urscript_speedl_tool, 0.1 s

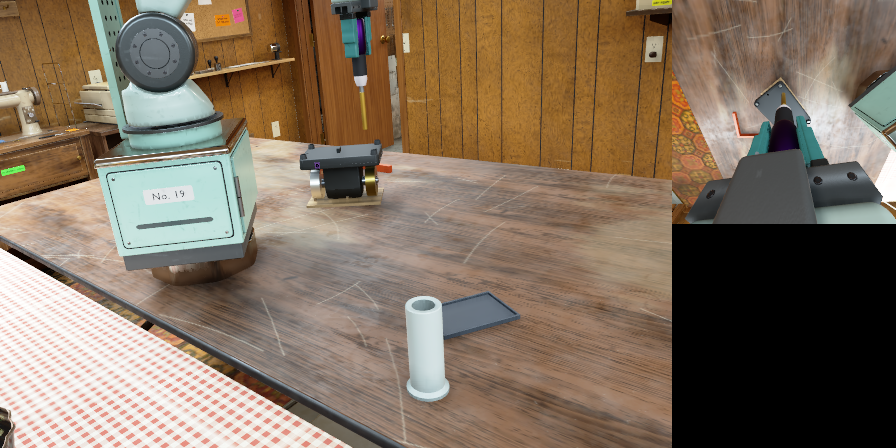R 38 76 1207, -1 100 0, -58 0 -81, 35. Camera 408, -4 35 94, 99 10 0

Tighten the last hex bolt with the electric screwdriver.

speedl(in_tool([0.019, -0.013, 0.020, 0.00, 0.00, 0.00]), a=5)
rq_move(255)
